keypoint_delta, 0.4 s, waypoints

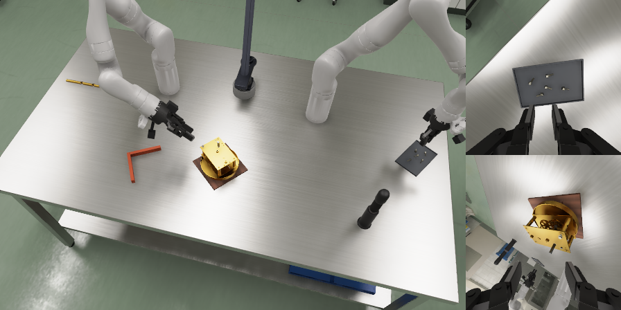R -169 1056 804, 75 63 -21, -16 48 86, 60. L 706 1132 822, -1 100 3, -82 0 -57, 24. Camera 1235, -1 83 56, 100 1 0

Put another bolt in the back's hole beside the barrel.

R500500500 L492505489512499481480500509
